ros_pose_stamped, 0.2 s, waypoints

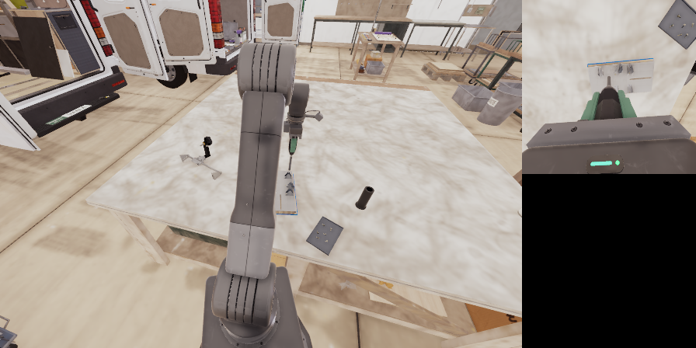R 596 -239 239, 0 0 -100, -98 18 0, 32. Base. Camera -86 -12 736, 73 -10 -68, -13 -99 0
pose: {position: {x: 0.5960, y: -0.2388, z: 0.2391}, orientation: {x: 0.642, y: -0.767, z: 0.001, w: 0.002}}
gripper: {position: 0.0324}
base: {forward: 0.0000, left: 0.0000, turn_left: 0.000}

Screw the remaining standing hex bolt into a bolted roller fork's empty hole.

pose: {position: {x: 0.6132, y: -0.2507, z: 0.2238}, orientation: {x: 0.642, y: -0.767, z: 0.001, w: 0.003}}
gripper: {position: 0.0228}
base: {forward: 0.0001, left: 0.0001, turn_left: 0.000}
